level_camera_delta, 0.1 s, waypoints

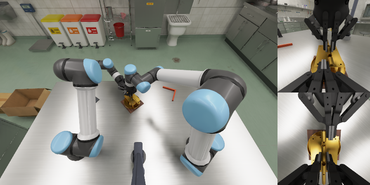R -66 727 523, -5 100 5, 77 0 64, 11. L -96 754 587, 62 26 -74, -77 0 -64, 0. Camera 856, 0 80 60, 100 0 0

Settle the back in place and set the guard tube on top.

R500492497500500500489 L500500500500500501500
